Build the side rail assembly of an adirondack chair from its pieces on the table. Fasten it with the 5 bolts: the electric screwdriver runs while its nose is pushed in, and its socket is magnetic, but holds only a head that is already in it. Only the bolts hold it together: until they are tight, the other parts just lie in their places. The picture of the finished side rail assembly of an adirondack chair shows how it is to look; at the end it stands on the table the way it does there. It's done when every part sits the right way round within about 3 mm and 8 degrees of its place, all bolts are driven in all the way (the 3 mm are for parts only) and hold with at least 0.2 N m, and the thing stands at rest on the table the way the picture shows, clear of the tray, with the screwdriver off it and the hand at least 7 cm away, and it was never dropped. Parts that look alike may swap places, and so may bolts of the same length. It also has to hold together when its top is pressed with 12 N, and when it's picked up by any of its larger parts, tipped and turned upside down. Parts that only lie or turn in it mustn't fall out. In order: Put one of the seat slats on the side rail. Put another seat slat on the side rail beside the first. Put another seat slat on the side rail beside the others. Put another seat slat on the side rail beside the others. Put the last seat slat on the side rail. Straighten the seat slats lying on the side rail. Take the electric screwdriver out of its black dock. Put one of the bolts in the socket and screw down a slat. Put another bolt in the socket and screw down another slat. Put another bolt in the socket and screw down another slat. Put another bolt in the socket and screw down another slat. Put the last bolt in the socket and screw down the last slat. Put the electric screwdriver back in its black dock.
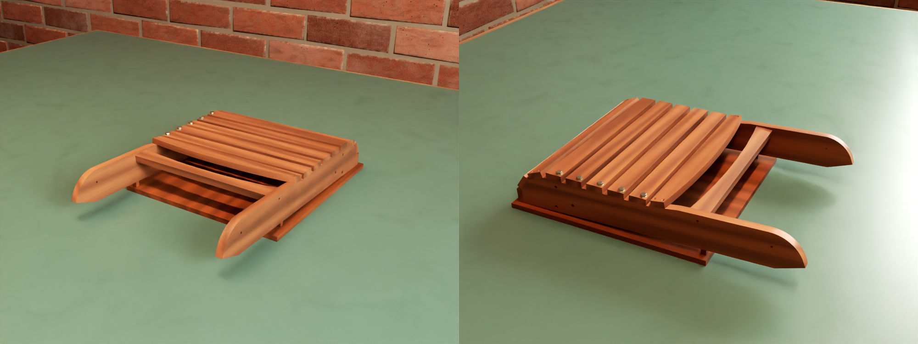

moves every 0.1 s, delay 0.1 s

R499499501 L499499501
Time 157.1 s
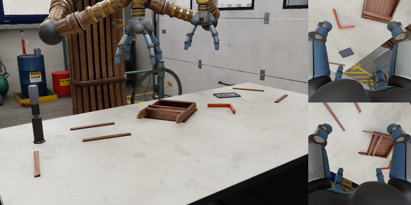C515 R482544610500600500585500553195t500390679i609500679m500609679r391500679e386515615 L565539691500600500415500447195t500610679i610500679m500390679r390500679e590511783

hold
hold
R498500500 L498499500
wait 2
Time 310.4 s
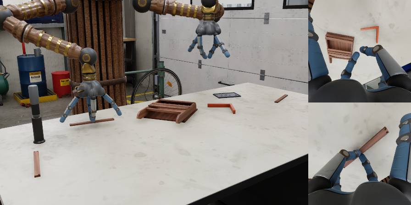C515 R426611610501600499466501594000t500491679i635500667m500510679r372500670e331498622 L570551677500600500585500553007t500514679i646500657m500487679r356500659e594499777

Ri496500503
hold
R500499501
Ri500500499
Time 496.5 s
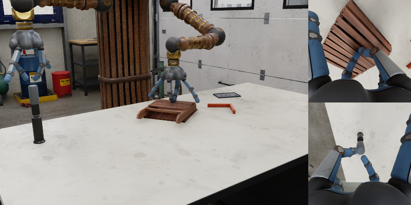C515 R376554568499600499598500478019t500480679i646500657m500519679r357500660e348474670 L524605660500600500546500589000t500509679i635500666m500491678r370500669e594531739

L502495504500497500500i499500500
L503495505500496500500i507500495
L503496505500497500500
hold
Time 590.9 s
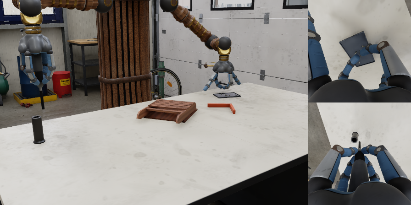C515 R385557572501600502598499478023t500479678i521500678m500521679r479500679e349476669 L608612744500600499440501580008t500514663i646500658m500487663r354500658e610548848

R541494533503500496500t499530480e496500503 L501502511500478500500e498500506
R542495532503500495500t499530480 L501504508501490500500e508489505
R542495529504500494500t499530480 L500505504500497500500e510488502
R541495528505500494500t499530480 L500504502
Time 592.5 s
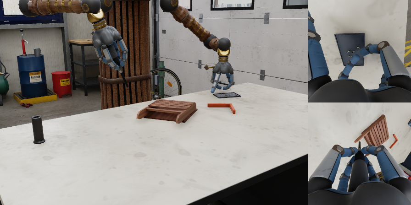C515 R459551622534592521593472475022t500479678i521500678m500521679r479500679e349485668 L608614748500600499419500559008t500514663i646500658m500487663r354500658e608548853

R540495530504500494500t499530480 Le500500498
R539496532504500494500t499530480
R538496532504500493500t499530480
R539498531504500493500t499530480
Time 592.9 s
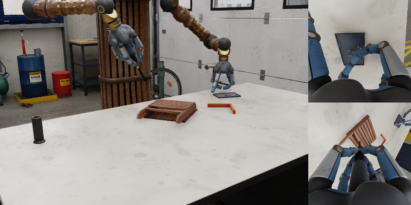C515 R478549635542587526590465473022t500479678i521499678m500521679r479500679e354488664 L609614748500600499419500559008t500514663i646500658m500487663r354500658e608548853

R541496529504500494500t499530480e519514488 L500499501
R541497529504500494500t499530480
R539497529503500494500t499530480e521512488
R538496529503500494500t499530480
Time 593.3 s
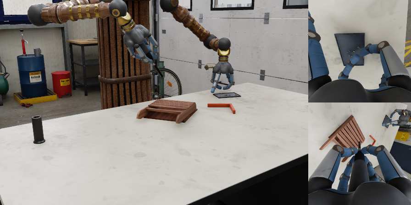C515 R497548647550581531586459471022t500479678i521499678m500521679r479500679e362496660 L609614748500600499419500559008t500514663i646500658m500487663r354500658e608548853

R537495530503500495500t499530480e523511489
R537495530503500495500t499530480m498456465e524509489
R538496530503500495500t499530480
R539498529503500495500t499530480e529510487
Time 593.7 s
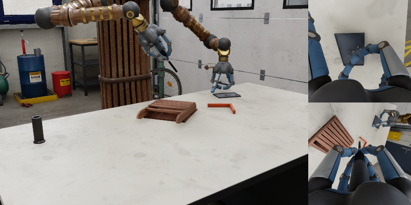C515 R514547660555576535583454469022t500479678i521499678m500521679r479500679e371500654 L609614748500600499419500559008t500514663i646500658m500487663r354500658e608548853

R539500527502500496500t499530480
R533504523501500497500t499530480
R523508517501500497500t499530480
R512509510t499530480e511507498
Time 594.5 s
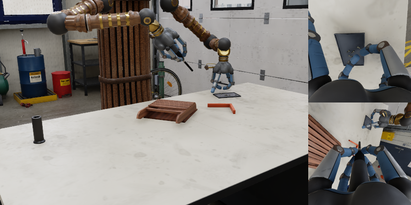C515 R533550673560571538580450467022t500479678i521499678m500521679r479500679e387506648 L609614748500600499419501559008t500514663i646500658m500487663r354500658e608548853

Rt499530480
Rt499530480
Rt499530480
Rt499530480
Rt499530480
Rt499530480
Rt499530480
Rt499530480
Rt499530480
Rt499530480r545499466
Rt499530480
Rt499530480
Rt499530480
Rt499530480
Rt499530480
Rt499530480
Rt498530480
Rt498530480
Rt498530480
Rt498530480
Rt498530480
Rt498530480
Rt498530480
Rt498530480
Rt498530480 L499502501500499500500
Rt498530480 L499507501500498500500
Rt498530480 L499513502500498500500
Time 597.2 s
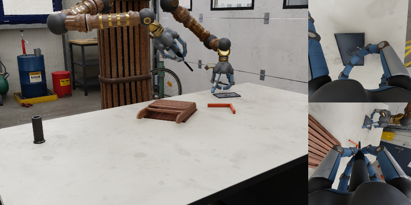C515 R533550672560571538580450467022t500479678i521499678m500521679r479500679e386506648 L609615748500600499419500558008t500514663i646500658m500487663r354500658e608549853

Rt498530480 L500517501500498500500
Rt498530480 L500517501500498500500
Rt498530480 L500513501
Rt498530480 L500508501
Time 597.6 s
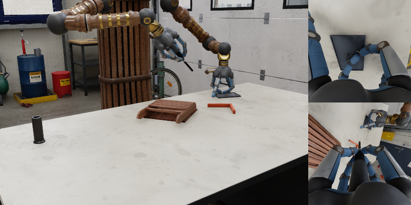C515 R533550672560571538580450467022t500479678i521499678m500521679r479500679e386506648 L609622749500600500417500556007t500514662i646500658m500487663r354500658e605551853

Rt498530480 Lt500502503
Rt498530480 L501505500t500503505
Rt498530480 L501505499t500503503m500502499
Rt498530480 L502505499t500501502i497500503m500505497r504500504
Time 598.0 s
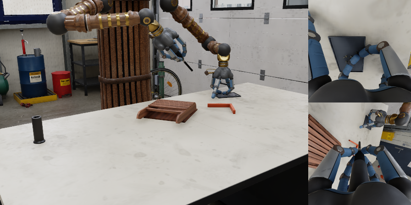C515 R533550672560571538580450467022t500479678i521499678m500521679r479500679e387506648 L609622749500600500417500556005t500511659i646500658m500487662r354500658e605551853

Rt498530480 L502505499t500499500i492500506m500508494r507500506
Rt498530480 Lt500498500i491500508m500508494r508500506
Rt498530480 Lt500504505i504500497m500495503r497500497
Rt498530480 Lt500504504i506500495m500499501
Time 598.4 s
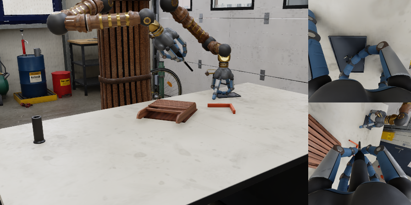C515 R533550672560571538580450467022t500479678i521499678m500521679r479500679e387506648 L609623748499600500417500556000t500509657i639500663m500492659r360500663e605552852

Rt498530480 Lt500497499i500500499m500511492r500500501
Rt498530480 Lt500490493i494500505m500521482r508500506
Rt498530480 Lt500488491i492500506m500523478r508500506
Rt498530480 Li492500506m500522479r508500506
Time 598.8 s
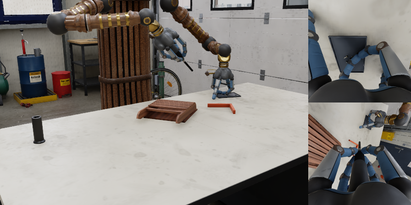C515 R533550672560571538580450467022t500479678i521499678m500521679r479500679e387506648 L609623748500600500417500556000t500508656i641500662m500493659r359500662e605552853

Rt498530480 Lt500491495i492500506m500520483r508500506
Rt498530480 L499499501t500493496i492500506m500517486
Rt498530480 L499495501t500495498i492500506m500514489r508500506
Rt498530480r545500465 L499491501t500496498i492500505m500511491r508500506
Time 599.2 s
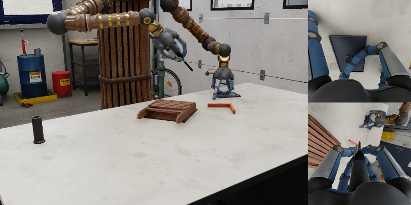C515 R533550672560571538580450467022t500479678i521499678m500521679r479500679e387506648 L609623748500600500417500556000t500508657i636500665m500494660r362500664e605552853

Rt498530480 L499487501t500498500i496500503m500508494r507500504
Rt498530480 L499486501t500500502i499500500m500504497r502500501
Rt498530480 L499486501t500502503i503500498m500502499r498500498
Rt498530480 L499490501t500501502i505500496r494500496
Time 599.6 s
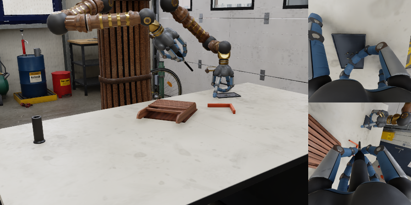C515 R533550672560571538580450467022t500479678i521499678m500521679r479500679e387506648 L609619748500600499417500556000t500508658i630500670m500494660r371500670e606551853

Rt498530480 L499495501t500500501m500504497
Rt498530480 Lt500499500m500505496
Rt498530480 Lt500498500m500506495
Rt498530480 Lm500507495
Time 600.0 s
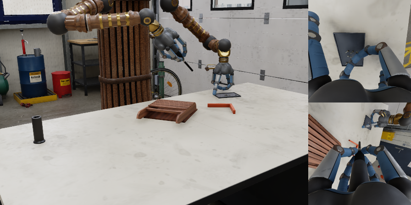C515 R533550672560571538580450467022t500479678i521499678m500521679r479500679e386506648 L609616749500600499417500556000t500508659i634500666m500494662r366500667e606550853

Rt498530480 Lt500498499m500508494
Rt498530480 Lt500497498i499500501m500509493r501500501
Rt498530480 Lt500496498m500510492
Rt498530480 Li498500501r502500501
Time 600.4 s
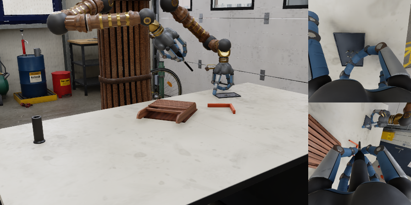C515 R533550672560571538580450467022t500479678i521499678m500521679r479500679e386506648 L609616749500600500417500556000t500508660i635500666m500494662r365500666e607550853

Rt498530480 Lt500495497i498500501m500511491r502500501
Rt498530480 Li498500501m500512490r502500501
Rt498530480 Lt500494496i498500501m500513489
Rt498530480 Li498500502m500514489r502500501
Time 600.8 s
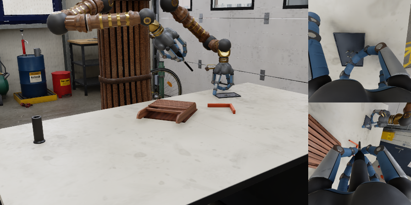C515 R533550672560571538580450467022t500479678i521499678m500521679r479500679e386506648 L609616749500600500417500556000t500507660i632500668m500494662r368500668e607550853

Rt498530480 Lt500493495m500515488
Rt498530480 Li498500502m500515487r502500502
Rt498530480 Lt500492494m500516486r502500501
Rt498530480m499456465 Lt500491493i498500501m500517485r502500502
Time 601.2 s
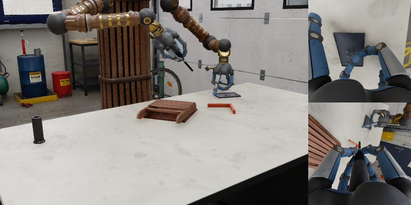C515 R533550672560571538580450467022t500479678i521499678m500521679r479500679e386506648 L609616749500600500417500556000t500507660i631500669m500494662r370500669e607550853

Rt498530480 Lm500518484r502500501
Rt498530480r545499465 Lt500490493i498500501r502500501
Rt498530480 Lt500490492i498500501m500519483
Rt498530480 Lt500489492i497500501m500520482r502500501
Rt498530480 Lt500489491i497500501m500521481r502500501
Rt498530480i460500469 Lt500488490i498500501m500522480
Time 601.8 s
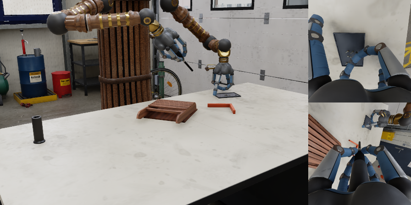C515 R533550672560571538580450467022t500479678i521499678m500521679r479500679e386506648 L609616749500600500417500556000t500507661i626500672m500494663r374500671e607550853

Rt498530480 Li499500501r502500501
Rt498530480 Lt500490491m500520482
Rt498530480 Lt500492494i501500500m500516486r499500500
Rt498530480 Lt500493495i503500499m500515488r498500499
Rt498530480 L499496500i503500498r497500498
Rt498530480 L499488500499501502500t500492494i502500498m500515487r497500498
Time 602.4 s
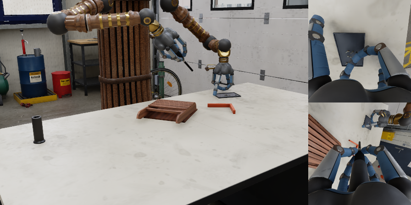C515 R533550672560571538580450467022t500479678i521499678m500521679r479500679e386506648 L609616749500600500417500556000t500507661i626500672m500494663r374500672e607550853

Rt498530480 L497479497497502504500t500492493m500516486e505494500
Rt498530480 L493472491495503507500t500491493m500517485
Rt498530480 L487470485493505510500t500491492m500517484
Rt498530480 L480474477492506511500t500490492i500500501m500518484r501500501
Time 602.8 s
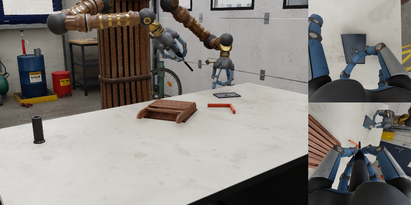C515 R533550672560571538580450467022t500479678i521499678m500521679r479500679e386506648 L607606746491599494419496559000t500507661i628500670m500494663r371500670e608548853

Rt498530480 L475480471490506512500i499500501m500519483
Rt498530480 L474484469489506513500t500489491m500519482r502500501
Rt498530480 L475486469488507513500i498500501m500520481r502500501
Rt498530480 L474488467487507514500t500488490i498500501r502500501e494514483
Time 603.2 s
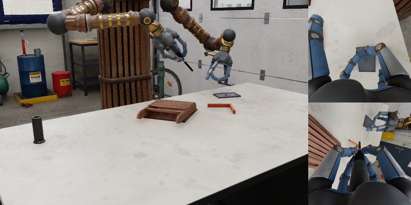C515 R533550672560571538580450467022t500479678i521499678m500521679r479500679e387506648 L597598734475595484425491566000t500507661i627500671m500494663r372500671e607552848

Rt498530480 L473490467487506514500i498500501m500521480r502500501
Rt498530480 L473491467487506513500t500488489i498500501m500522479
Rt498530480 L473491467486506513500t500487489i498500501m500522478r502500501
Rt498530480 L474492468485505513500t500487488i498500501m500523477r502500501
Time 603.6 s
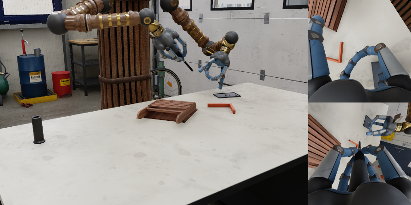C515 R533550672560571538580450467022t500479678i521499678m500521679r479500679e386506648 L582592717451582470436490576000t500506661i625500672m500494663r375500672e603559840

Rt498530480 L475493468486504512500t500486488i497500501m500524477r503500502
Rt498530480 L474493468486504510500t500486487i497500502m500524476
Rt498530480 L472493467487504509500t500488490i499500501m500521480e486515479
Rt498530480 L473493469489503509500t500490492i501500500m500519484r499500500
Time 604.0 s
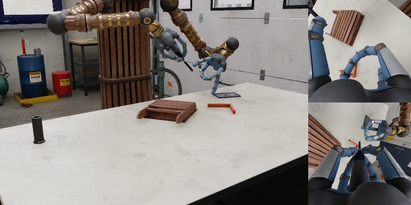C515 R533550672560571538580450467022t500479678i521499678m500521679r479500679e386506648 L570588703435564459444495582000t500506661i622500674m500494663r378500674e596567832

Rt498530480 L476493473490502508500t500493494i503500498m500515487r497500498
Rt498530480 L482494479492501505500t500492493i504500498m500516486r496500497
Rt498530480 L489496487496500503500i504500498m500516485r496500498
Rt498530480 L495498495498500501500t500491492m500517484
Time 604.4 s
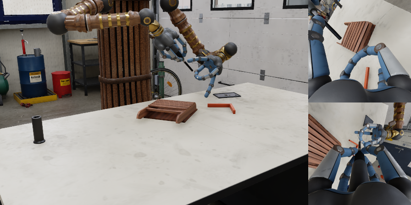C515 R533550672560571538580450467022t500479678i521499678m500521679r479500679e386506648 L560585691427552455447499585000t500507662i626500672m500495663r375500672e591572823

Rt498530480 Lt500490492
Rt498530480m498456465 L500499501t500490491m500518483
Rt498530480 Lm500519482
Rt498530480r546499465 Lt500489491i499500500
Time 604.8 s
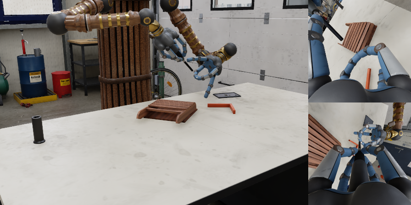C515 R533550672560571538580450467022t500479678i521499678m500521679r479500679e386506648 L560585690427551454447500585000t500506662i627500671m500495663r372500671e590573822

Rt498530480 Lt500489490i498500501m500520481r501500500
Rt498530480 Lt500488489m500521480
Rt498530480r545499466 Li498500501r502500501
Rt498530480 Lt500487489m500522479r503500501
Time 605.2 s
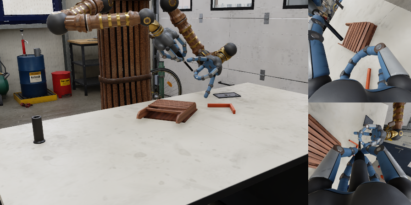C515 R533550672560571538580450467022t500479678i521499678m500521679r479500679e386506648 L560585690427551454447500585000t500506662i626500672m500495663r374500672e590573822

Rt498530480 Lt500487488i498500501m500522478r503500502
Rt498530480r545499465 Lt500486488i498500501m500523477r503500501
Rt498530480 Lt500486487i498500501r502500501
Rt497530480 Li498500501m500524476r502500501
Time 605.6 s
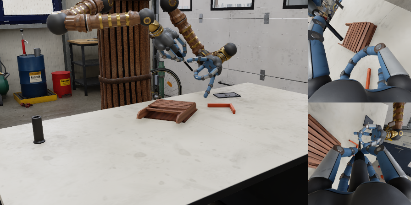C515 R533550672560571538580450467022t500479678i521499678m500521679r479500679e386506648 L560585690427551454447500585000t500506662i623500673m500495663r377500673e590573822

Rt497530480 Lt500485486i498500501m500525475r502500501
Rt497530480 Li497500501m500525474
Rt497530480 Li497500501r502500501
Rt497530480 Lt500484485i498500501m500525474r502500501
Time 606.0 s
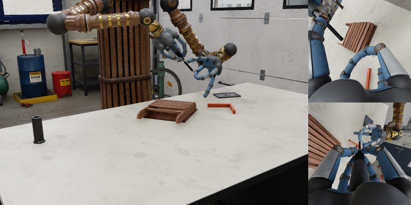C515 R533550672560571538580450467022t500479678i521499678m500521679r479500679e386506648 L560585690427551454447500585000t500506661i620500674m500496662r379500674e590573822

Rt497530480 Li498500501r503500501
Rt497530480 Lt500483484m500526473r503500501
Rt497530480 Li498500501m500527472r502500501
Rt497530480 Li498500501r501500501
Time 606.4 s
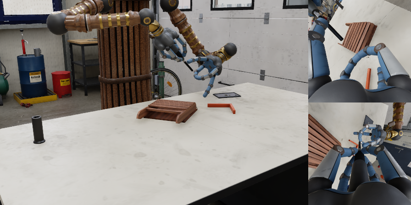C515 R533550672560571538580450467022t500479678i521499678m500521679r479500679e386506648 L560585690427551454447500585000t500506661i618500675m500496662r382500676e590573822

Rt497530480 Li498500501r502500501
Rt497530480 Li498500501
Rt497530480
Rt497530480
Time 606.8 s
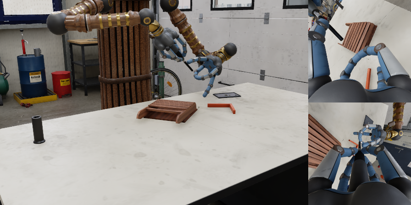C515 R533550672560571538580450467022t500479678i521499678m500521679r479500679e386506648 L560585690427551454447500585000t500506661i616500676m500496662r384500677e590573822

Rt497530480
Rt497530480
Rt497530480
Rt497530480
Rt497530480
Rt497530480
Rt497530480
Rt497530480
Rt497530480
Rt497530480
Rt497530480
Rt497530480
Rt497530480
Rt497530480
Rt497530480
Rt497530480
Rt497530480
Rt497530480
Rt497530480
Rt497530480
Rt497530480
Rt497530480
Rt497530480
Rt497530480
Rt497530480
Rt497530480
Rt497530480
Rt497530480
Rt497530480
Rt497530480
Rt497530480
Rt497530480
Rt497530480
Rt497530480
Rt497530480
Rt497530480
Rt497530480
Rt497530480
Rt497530480
Rt497530480
Rt497530480
Rt497530480
Rt497530480
Rt497530480
Rt497530480
Rt497530480
Rt497530480
Rt497530480
Rt497530480
Rt497530480
Rt497530480
Rt497530480
Rt497530480
Rt497530480
Rt497530480
Rt497530480
Rt497530480
Rt497530480
Rt497530480
Rt497530481i460499470
Rt497530481
Rt497530480
Rt497530480
Rt497530480
Rt497530480
Rt497530480
Rt497530480
Rt497530480
Rt497530480
Rt497530480
Rt497530480
Rt497530480
Rt497530480
Rt497530480
Rt497530480
Rt497530480
Rt497530480
Rt497530480
Rt497530480
Rt497530480i461500470
Rt497530480
Rt497530480
Rt497530480
Rt497530480
Rt497530480
Rt497530480
Rt497530480
Rt497530480
Rt497530480
Rt497530480
Rt497530480
Rt497530480
Rt497530480
Rt497530480
Rt497530480
Rt497530480
Rt497530480
Rt497530480
Rt497530480
Rt497530480
Rt497530480
Rt497530480
Rt497530480
Rt497530480
Rt497530480
Rt497530480
Rt497530480
Rt497530480
Rt496530480
Rt496530480
Rt496530480
Rt496530480
Rt496530480
Rt496530480
Rt496530480
Rt496530480
Rt496530480
Rt496530480
Rt496530480
Rt496530480
Rt496530480
Rt496530480
Rt496530480
Rt496530480
Rt496530480
Rt496530480
Rt496530480
Rt496530480
Rt496530480
Rt496530480
Rt496530480
Rt496530480
Rt496530480
Rt496530480
Rt496530480
Rt496530480
Rt496530480
Rt496530480
Rt496530480
Rt496530480
Rt496530480
Rt496530480
Rt496530480
Rt496530480
Rt496530480
Rt496530480
Rt496530480
Rt496530480
Rt496530480
Rt496530480
Rt496530480
Rt496530480
Rt496530480
Rt496530480
Rt496530480
Rt496530480
Rt496530480
Rt496530480
Rt496530480
Rt496530480
Rt496530480
Rt496530480
Rt496530480
Rt496530480
Rt496530480
Rt496530480
Rt496530480
Rt496530480
R499498500t496530480 Lm500526472
R496495499t496530480 L499497499498502497500t500488489i508500497m500519481r492500496
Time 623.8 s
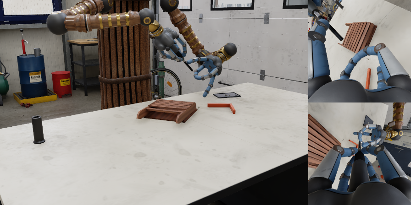C515 R533550672560571538580450467022t500479678i521499678m500521679r479500679e386506648 L560585690427551454447500585000t500506661i616500677m500496662r385500677e590573822

R493493497499500501500t496530480 L499494495496504493500t500499496i517500491m500504493r480500489
R488492494495500507500t496530480 L499494489493509486500t500507501i522500487m500492500r476500486
R485493492491500514500t496530480r545500466 L499496484490514480500t500507502i516500489m500490502r480500486e531479478
R486496492488500518500t496530480 L500500480487519475500i514500489r487500490
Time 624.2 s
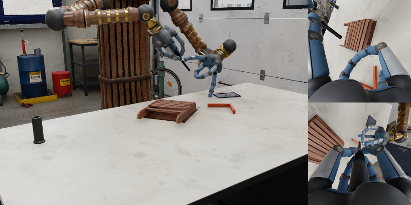C515 R530548670557574535582452469022t500479678i521499678m500521679r479499679e385501648 L559584688430556456454512588000t500508660i631500669m500494660r367500668e595570819

R488498493486500520500t496530480 L501504480485524471500i509500492m500496502
R488499494486500521500t496530480i461499471e538442488 L499509484486528469500i506500495e531469467
R488500494486500521500t496530480 L498513488487530470500
R487500494486500521500t496530480r545499465 L499516493489532472500
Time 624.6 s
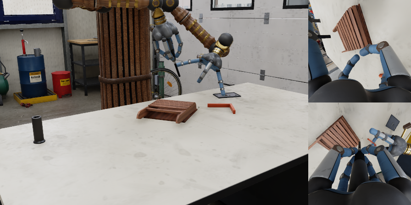C515 R522549665528594517594476476022t500479678i521499678m500521679r479500679e397477642 L560587678445577467508544589007t500513663i646500658m500487663r354500657e609557805

R487501494486500520500t496530480e545459498 L499517496491533473500e521469469
R490501495489500515500t496530480 L499518497493534474500
R493501496493500510500t496530480 L499519497496536475500
Rt496530480 L497519497498537476500
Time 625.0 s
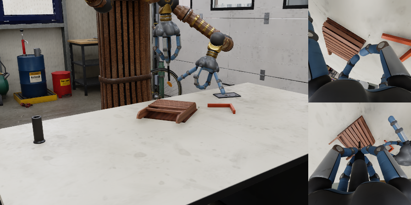C515 R517550663505600502597496478022t500479678i521499678m500521678r479500679e413460640 L560595677463590477561542567007t500513663i646500657m500487663r354500657e618544791

R498499500499500502500t496530480 L497520497500538478500e506468456
Rt496530480 L498521497503538480500
R499498501t496530480 L498522497505537482500
Rt496530480 L498521499505530487500
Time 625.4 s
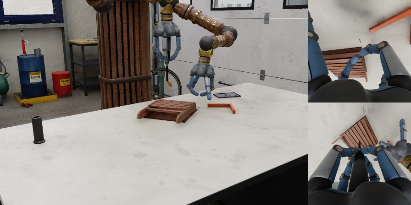C515 R516551662500600499598500478022t500479678i521499678m500521678r479500679e416458640 L560607675489599494599512509007t500513663i646500657m500487663r354500657e620530772

Rt496530480 L498517500504521491500
Rt496530480 L499512501502510495500
Rt496530480 L499508502e497500495
Rt496530480 L499504502
